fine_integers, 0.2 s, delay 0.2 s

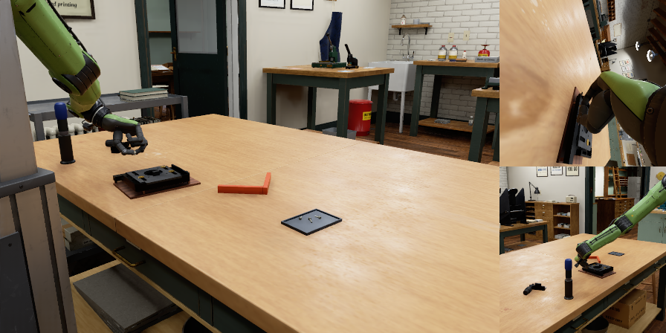R 213 -611 62, -59 23 -77, -49 -86 11, 0, tips 18 40 106, 19 54 108, 6 43 70, -10 41 63. Base. Camera -745 202 389, 53 -79 -29, -83 -56 -1
21344,-61095,6215,-27868,7943,10343,0,1798,4050,10590,1887,5368,10774,649,4329,7044,-996,4103,6275,0,0,0

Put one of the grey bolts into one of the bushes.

12806,-61692,7620,-25233,8328,13504,7,1799,4118,10542,1901,5273,10666,639,4356,7017,-995,4101,6284,8,0,-4
